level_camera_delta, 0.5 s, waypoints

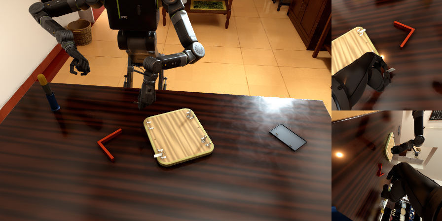R -461 766 1087, -14 63 -76, 99 6 -13, 8, tips 17 31 107, 18 63 108, 6 43 74, -10 40 66, -21 39 60. L -141 859 963, -39 88 26, -14 -33 93, 0, tips 18 -39 106, 20 -51 108, 6 -45 63, -10 -43 56, -22 -42 51. Base. Camera 943, -1 68 73, 100 1 0

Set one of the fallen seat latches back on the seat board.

R578497514541455477497t500502500i501498500m501501501r500500500l500500500 L412479579517551541500t501494497i501506497m500500500r500500500l501500501 B500500500
